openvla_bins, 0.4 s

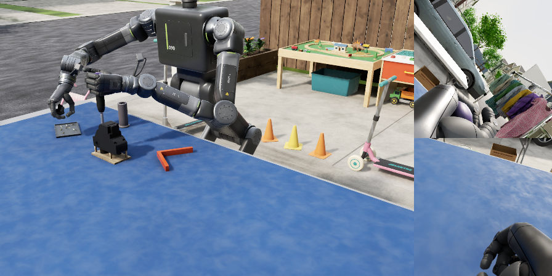R -543 -73 1719, 33 94 13, -72 33 -60, 0, tips 18 37 106, 19 57 108, 6 44 74, -10 40 66, -21 39 60. L -435 -223 1564, -94 -24 26, 32 -25 92, 0, tips 37 -64 103, 20 -35 71, 6 -34 70, -9 -30 66, -22 -31 61. Base. Camera 1423, 0 -93 -38

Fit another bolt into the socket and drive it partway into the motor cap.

112 124 152 153 148 175 0 128 128 128 128 128 128 128 128 128 128 128 128 128 128 128 128 128 128 128 128 128 0 128 128 128 127 128 128 128 128 128 128 128 128 128 128 128 128 128 128
